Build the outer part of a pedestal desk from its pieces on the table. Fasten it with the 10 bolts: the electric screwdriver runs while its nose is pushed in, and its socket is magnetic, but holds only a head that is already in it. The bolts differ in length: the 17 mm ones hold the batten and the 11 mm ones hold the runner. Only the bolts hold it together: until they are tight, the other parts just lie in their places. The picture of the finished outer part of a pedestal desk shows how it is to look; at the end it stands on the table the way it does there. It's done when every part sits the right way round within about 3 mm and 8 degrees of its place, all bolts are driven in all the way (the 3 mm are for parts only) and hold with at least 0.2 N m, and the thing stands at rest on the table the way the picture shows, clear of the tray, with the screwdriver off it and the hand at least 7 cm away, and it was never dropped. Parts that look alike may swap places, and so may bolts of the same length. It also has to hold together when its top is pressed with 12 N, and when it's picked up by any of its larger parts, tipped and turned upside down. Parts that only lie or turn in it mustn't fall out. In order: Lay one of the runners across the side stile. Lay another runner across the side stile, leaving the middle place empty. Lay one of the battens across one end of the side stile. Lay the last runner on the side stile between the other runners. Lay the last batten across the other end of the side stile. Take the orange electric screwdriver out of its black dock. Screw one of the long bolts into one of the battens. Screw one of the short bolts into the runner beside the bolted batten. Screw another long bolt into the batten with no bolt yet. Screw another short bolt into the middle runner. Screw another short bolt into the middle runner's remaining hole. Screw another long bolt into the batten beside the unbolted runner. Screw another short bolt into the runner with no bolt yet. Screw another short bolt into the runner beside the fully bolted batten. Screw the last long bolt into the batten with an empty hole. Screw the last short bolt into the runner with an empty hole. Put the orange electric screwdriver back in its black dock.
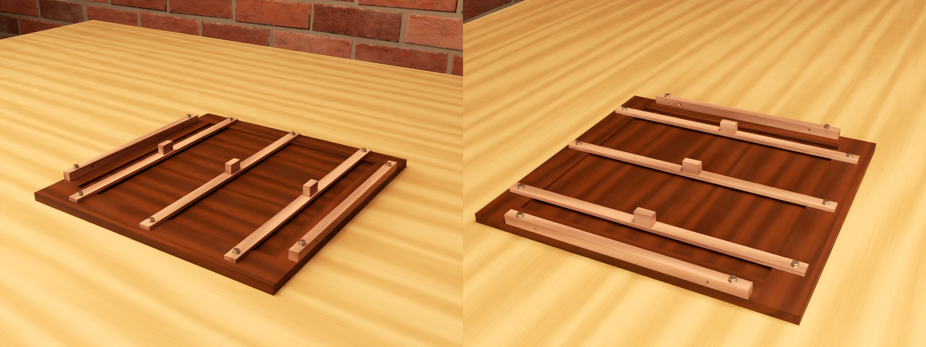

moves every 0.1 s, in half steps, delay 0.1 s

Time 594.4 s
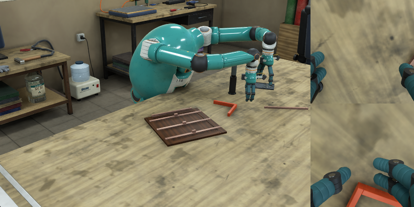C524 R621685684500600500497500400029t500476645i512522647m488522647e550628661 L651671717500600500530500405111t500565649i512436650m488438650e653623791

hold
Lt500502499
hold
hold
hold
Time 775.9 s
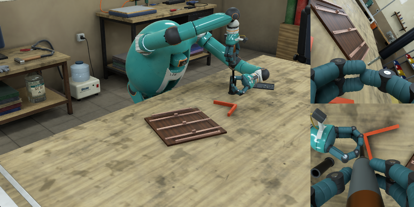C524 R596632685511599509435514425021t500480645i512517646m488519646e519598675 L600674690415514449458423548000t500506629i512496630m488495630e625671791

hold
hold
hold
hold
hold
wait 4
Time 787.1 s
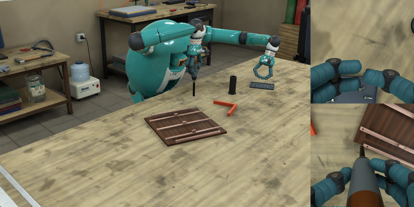C524 R544646678500600499434499425021t500480645i512517646m488519646e474602663 L657683750473595485406478526002t500510629i512491630m488491630e644639827

R482538497500500503500 L556522563518504469500
R491532499 L548520552517504473500
R498524499 L537518541512502479500
R500516500 L522512528508502486500
R499508502 L513508517
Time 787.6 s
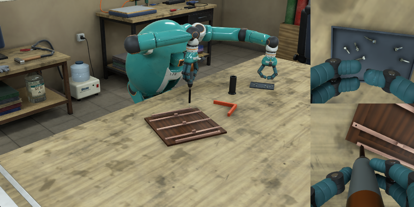C524 R541655677498600499434498425021t500480645i512517646m488519646e469605663 L670689765497600499404498527003t500510629i512491630m488490631e644635835

L505502506502500497500
hold
hold
hold
hold
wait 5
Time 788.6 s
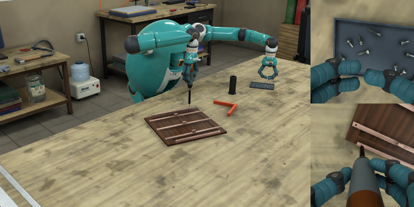C524 R541656677498600499434498425021t500480645i512517646m488519646e469605663 L671689767500600501404500528003t500510629i512491630m488490631e644635836

hold
hold
hold
hold
hold
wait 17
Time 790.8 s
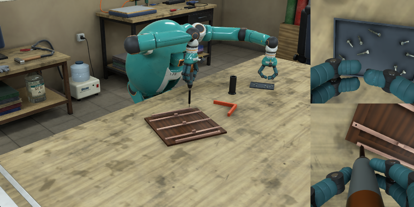C524 R541656677498600499434498425021t500480645i512517646m488519646e469605663 L671689767500600501404500528003t500510629i512491630m488490631e644635836

hold
hold
hold
hold
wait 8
L500504500
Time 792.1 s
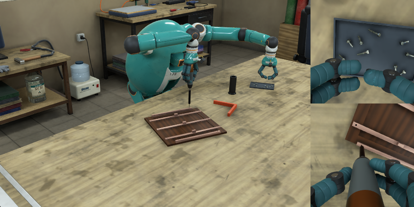C524 R541656677498600499434498425021t500480645i512517646m488519646e469605663 L671689767500600501404500528003t500510629i512491630m488490631e644635836

L501510498500496500500
L501520498500490500500
L502536497500484500500
L502546494500482500500
L500542497500486500500
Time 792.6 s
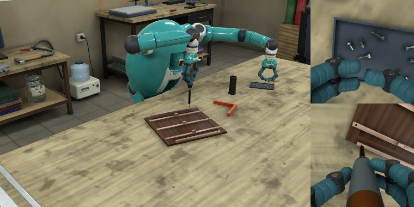C524 R541656677498600499434498425021t500480645i512517646m488519646e469605663 L672694766500600501402499521003t500510629i512491630m488490631e644637835

L498530499498492499500
R500498500 L500518500498496499500
L499512502
L499512502t500502502
Lt500503504
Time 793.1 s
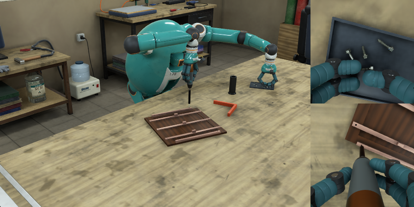C524 R541656677499600499434498425021t500480645i512517646m488519646e469605663 L671700765500600500401500513001t500509627i512491630m488490631e643640835

L502510501502500501500t500504505
hold
Lt500505505
Ri500489495 Lt500505506
hold
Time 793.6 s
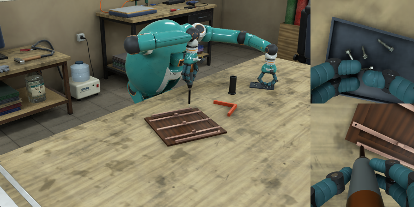C524 R541656677498600499434498425021t500480645i512517646m488519646e469605663 L671700765499600500401499513001t500509627i512491630m488490631e644640834

Lt500506507
Ri500489496
Lt500506507
hold
Lt500506506
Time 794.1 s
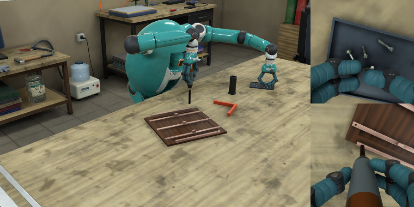C524 R541656677498600499434498425021t500480645i512517645m488519646e469605663 L672700765499600500401499513002t500510629i512491630m488490631e644640834

Lt500507506
hold
hold
Lt500507506
hold
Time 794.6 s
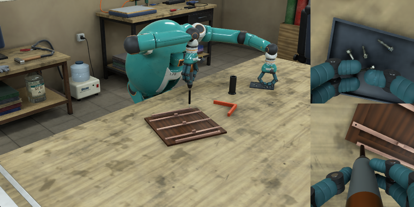C524 R541656677499600499434498425021t500480645i512517645m488519646e469605663 L672700765499600500401499513003t500511629i512491630m488490631e644640834

Lt500506506
Lt500504505
L499512502t500502503
L499508502t500501502i500501500m500502500
Lt500497501i500504500m500505500
L500506503t500496500
L500504503i500504500m500504500
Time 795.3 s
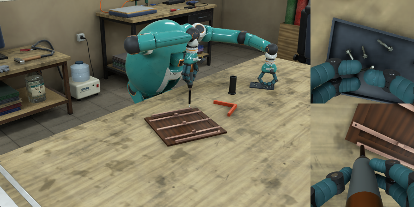C524 R541656677498600499434498425021t500480645i512517645m488519646e469605663 L671700765499600500401499513001t500510629i512492630m488492631e644640834

Lt500499499i500501500m500501500
L500500500t500498498i500502499m500502499
L500502500t500496497i500503498m500504498
Lt500495497i500504498m500504497
L500502500m500504498
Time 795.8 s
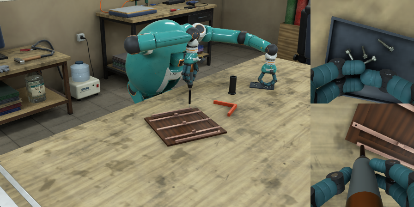C524 R541656677498600499434498425021t500480645i512517645m488519646e469605663 L671701765499600500401499513000t500506628i512495630m488496630e644640834

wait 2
Ri500490496
Li500503499
L500498500
R500498500 L499494502
L499490502
L500488500
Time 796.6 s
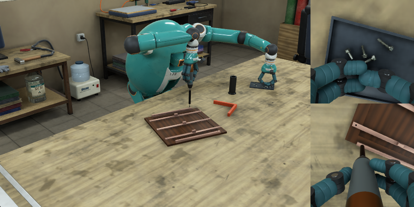C524 R541656677498600499434498425021t500480645i512517645m488519646e469605663 L671700766499600500401499513000t500505628i512497629m488497629e644640835

L500490500
L500494500
hold
hold
hold
hold
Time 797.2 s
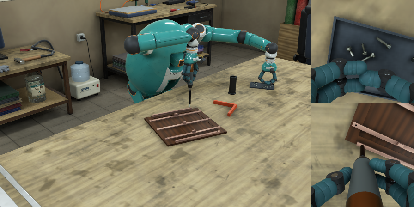C524 R541656677498600499434498425021t500480645i512517645m488519646e469605663 L671698766499600500401499513000t500505628i512497629m488497629e644639835

Ri500490497
hold
Li500502499
L500498500t500500499i500499500m500499500
L500490500t500504501i500495501m500495501
L500468497t500506502i500493501m500493501
L500456497
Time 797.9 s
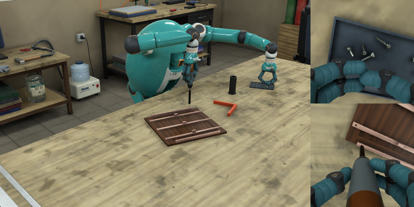C524 R541656677498600499434498425021t500480645i512517646m488519646e469605663 L671697766499600500401499513000t500506628i512496630m488496630e644638835

L500462500
L503476502
L503488502
hold
hold
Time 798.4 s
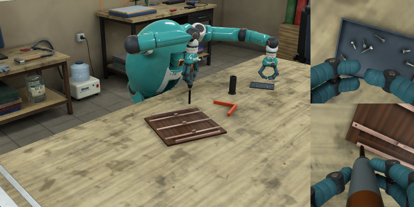C524 R541656677498600499434498425021t500480645i512517646m488519646e469605663 L672689765499600500401499513004t500511630i512490630m488490631e644635834

hold
hold
hold
hold
hold
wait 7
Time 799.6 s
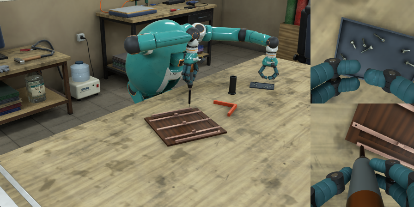C524 R541656677498600499434498425021t500480645i512517646m488519646e469605663 L672689765499600500401499513004t500511630i512490630m488490631e644635835

hold
hold
hold
hold
hold
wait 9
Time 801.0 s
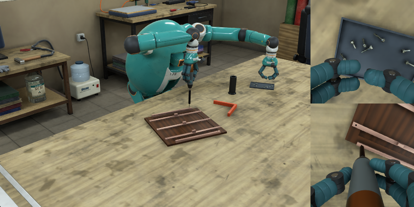C524 R541656677498600499434498425021t500480645i512517646m488519646e469605663 L672689765499600500401499513004t500511630i512490630m488490631e644635835

hold
hold
hold
hold
hold
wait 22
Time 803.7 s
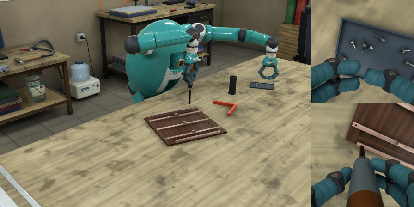C524 R541656677498600499434498425021t500480645i512517646m488519646e469605663 L672689765499600500401499513004t500511630i512490630m488490631e644635835

hold
hold
hold
hold
hold
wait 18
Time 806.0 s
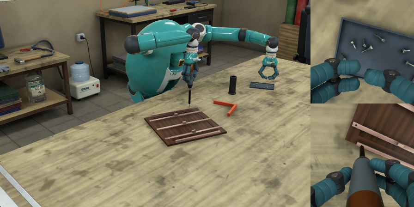C524 R541656677498600499434498425021t500480645i512517646m488519646e469605663 L672689765499600500401499513004t500511630i512490630m488490631e644635835

hold
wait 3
L497500500500496500500
L493498503501490498500
L490498507503478500500
L486498512504466501500
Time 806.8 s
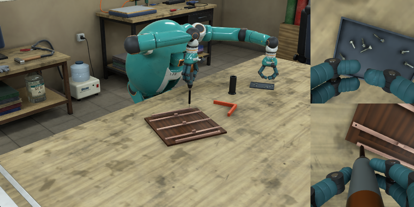C524 R541656677498600499434498425021t500480645i512517646m488519646e469605663 L671689766500600501400500510004t500511630i512490630m488490631e644635835

L482498514506454502500
L480498518508444503500
L479498519509440501500
L480498518509438501500
L478498516510438500500
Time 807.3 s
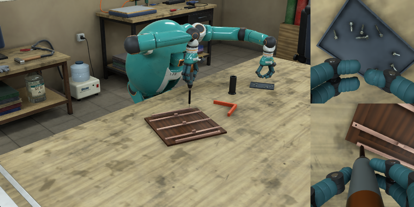C524 R541656677498600499434498425021t500480645i512517646m488519646e469605663 L666689770497600506406500465004t500511630i512490630m488490631e644634837

L475498517510440500500
L479500515508448499500
L486500512508456499500
L489500509506468499500
L491500506503480500500
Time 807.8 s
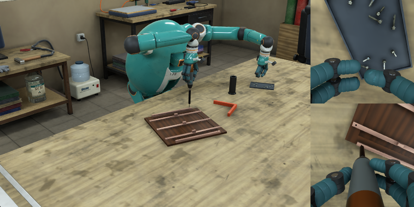C524 R541656677498600499434498425021t500480645i512517646m488519646e469605663 L661688774493599512436505424004t500511630i512490630m488490631e643634839

L495500504502490501500
hold
hold
hold
hold
hold
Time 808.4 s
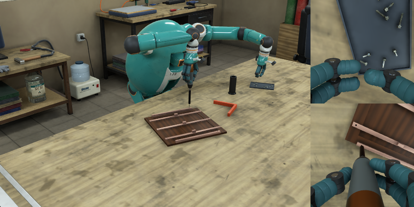C524 R541656677498600499434498425021t500480645i512517646m488519646e469605663 L659688775492599513443506418004t500511630i512490630m488490631e643634839

hold
hold
hold
hold
hold
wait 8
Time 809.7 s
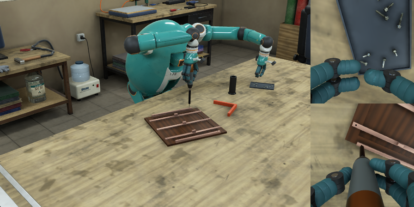C524 R541656677498600499434498425021t500480645i512517646m488519646e469605663 L659688775492599513443506418004t500511630i512490630m488490631e643634839

hold
hold
hold
hold
hold
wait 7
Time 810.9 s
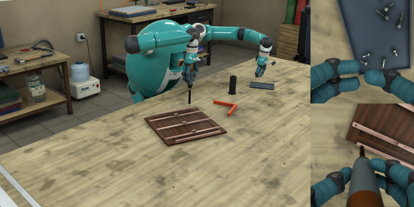C524 R541656677498600499434498425021t500480645i512517646m488519646e469605663 L659688775492599513443506418004t500511630i512490630m488490631e643634839

hold
hold
hold
hold
hold
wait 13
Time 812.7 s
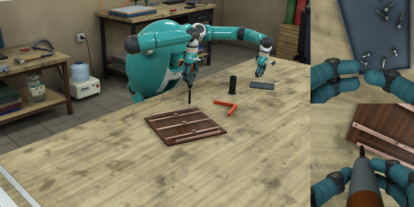C524 R541656677498600499434498425021t500480645i512517646m488519646e469605663 L659688775492599513443506418004t500511630i512490630m488490631e643634839

hold
hold
hold
hold
hold
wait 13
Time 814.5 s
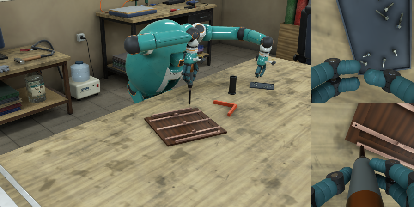C524 R541656677498600499434498425021t500480645i512517646m488519646e469605663 L659688775492599513443506418004t500511630i512490630m488490631e643634839

hold
hold
hold
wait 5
L498500499500498500500
L498500499500492500500
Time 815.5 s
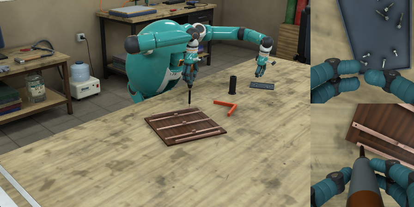C524 R541656677498600499434498425021t500480645i512517646m488519646e469605663 L659688775492599513443506418004t500511630i512490630m488490631e643634839

L498500496498486499500
L495502494500474497500
L491500491500460497500
L492500487498448499500
L492500484498442499500
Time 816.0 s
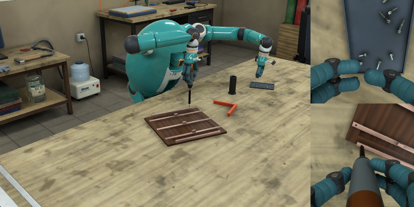C524 R541656677498600499434498425021t500480645i512517646m488519646e469605663 L658688774491599511461507408004t500511630i512490630m488490631e643634839

L487498483498440499500
L486498482498438499500
L489500485498438499500
L492502484498438499500
L492502484500436500500
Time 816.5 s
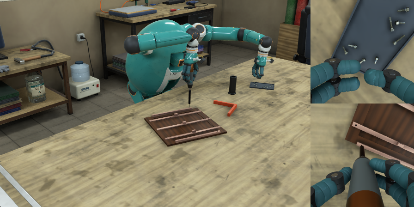C524 R541656677498600499434498425021t500480645i512517646m488519646e469605663 L655688769488599504517506402004t500511630i512490630m488490631e643635839

L490502483499438502500
L490500483498438503500
L489500485499440504500
L489500487500450503500
L493500490500460503500
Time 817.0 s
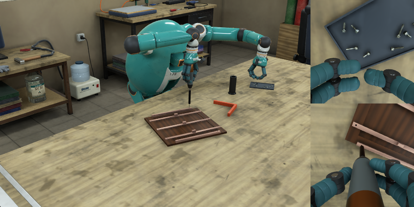C524 R541656677498600499434498425021t500480645i512517646m488519646e469605663 L653689764487599496569506428004t500511630i512490630m488490631e643636839

L496500492499472502500
L496500495499484502500
hold
hold
hold
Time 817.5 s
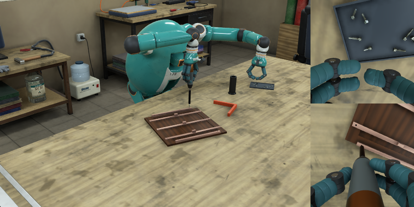C524 R541656677498600499434498425021t500480645i512517646m488519646e469605663 L651689762487599493583507445004t500511630i512490630m488490631e643637839

hold
hold
Rm500486495
hold
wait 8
L500504500
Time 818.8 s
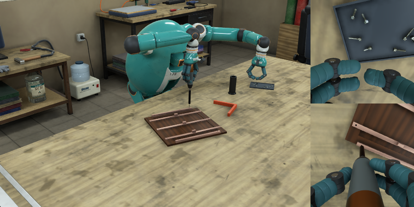C524 R541656677498600499434498425021t500480645i512517646m488519646e469605663 L651689762487599493583507445004t500511630i512490630m488490631e643637839

L502514501
L500528503500504500500
L502544504500506500500
L502548504501506498500
L502538501
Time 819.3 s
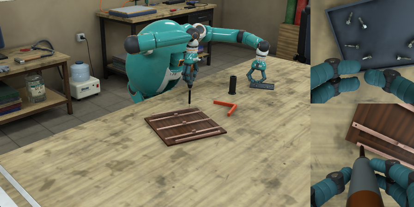C524 R541656677498600499434498425021t500480645i512517646m488519646e469605663 L652696763487599493582507443004t500511630i512490630m488490631e643639840

L500526500
L500516500
L500510500
hold
hold
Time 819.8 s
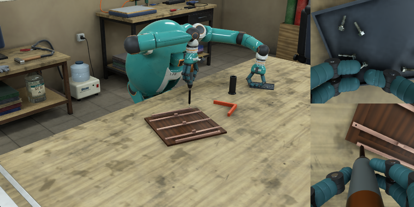C524 R541656677498600499434498425021t500480645i512517646m488519646e469605663 L652701763487599494581507442003t500511629i512490630m488490631e642642839

Li500500501
hold
hold
Lt500501501
hold
hold
Li500500502
hold
hold
hold
hold
Li500499502
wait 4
Lt500496500i500504501m500504500
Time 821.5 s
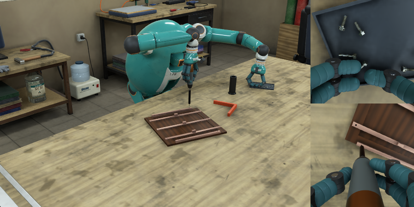C524 R541656677498600499434498425021t500480645i512517646m488519646e469605663 L652701763487599494581507442004t500511630i512491630m488490631e642642839

Lt500495500i500505500m500505500
L500506500m500505500
Lt500499499i500501500m500501499
Lt500498498i500502499m500502498
hold
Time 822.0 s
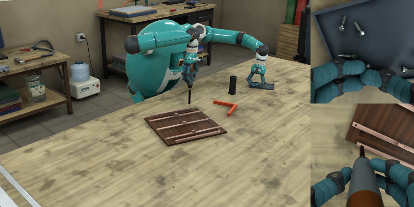C524 R541656677498600499434498425021t500480645i512517646m488519646e469605663 L652701763487599494581507442000t500507629i512495630m488494631e642642839

Lt500497499i500502500m500502499
Lt500498500
hold
hold
hold
hold
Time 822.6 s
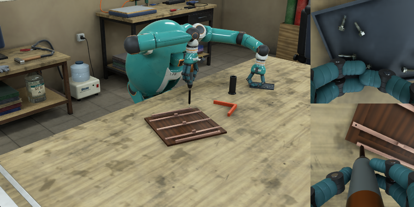C524 R541656677498600499434498425021t500480645i512517646m488519646e469605663 L652701763487599494581507442000t500505628i512495629m488495629e642642839

hold
hold
hold
hold
hold
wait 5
